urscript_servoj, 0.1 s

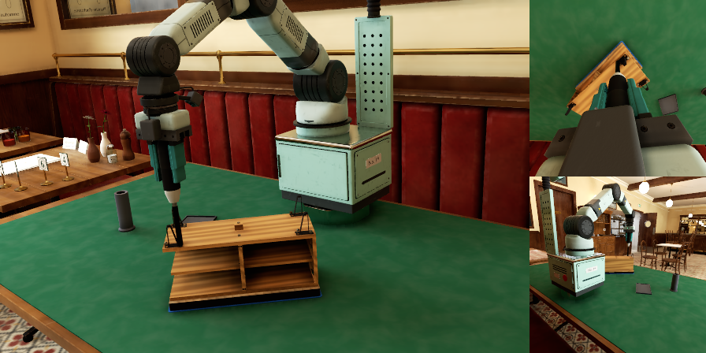R joints -5 45 3 69 -2 66 -6, 592 41 289, 0 0 -100, 24 -97 -1, 33. Camera 1178 846 573, -69 -66 -30, -67 74 -8
servoj([-0.0886, 0.7915, 0.0543, 1.2028, -0.0374, 1.1515, -0.0987])
rq_move(165)

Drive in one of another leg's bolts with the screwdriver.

servoj([-0.0905, 0.7953, 0.0520, 1.2128, -0.0404, 1.1382, -0.0961])
rq_move(254)
